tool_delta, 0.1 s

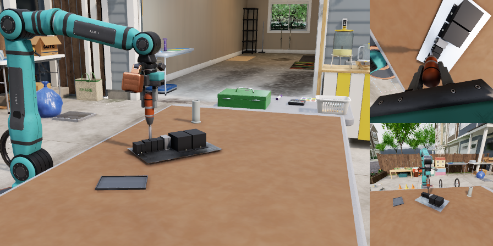R -134 294 1436, 1 100 0, 94 -1 -34, 35. Camera 475, 0 25 97, 100 0 0

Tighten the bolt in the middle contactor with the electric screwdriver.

R503496491500499500490
